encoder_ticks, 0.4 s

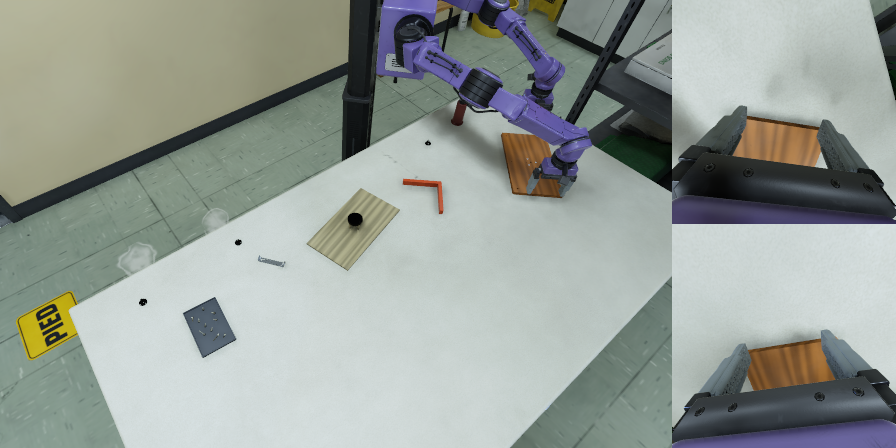R joints 101 50 47 65 -46 -74 -68, 580 -444 58, 0 0 -100, -100 -10 0, 94. L joints 79 -9 83 48 -66 -95 2, 546 -89 58, 0 0 -100, 100 9 0, 94. Torso joints 732. Base. Camera 84 -1497 1088, -12 60 -79, 98 20 0
3201,2612,2580,2785,1525,1208,1271,94,2951,1948,2995,2595,1295,971,2066,94,732,0,0,2048

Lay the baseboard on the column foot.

3190,2581,2587,2763,1537,1204,1265,94,2956,1979,2989,2629,1299,976,2083,94,732,0,0,2020
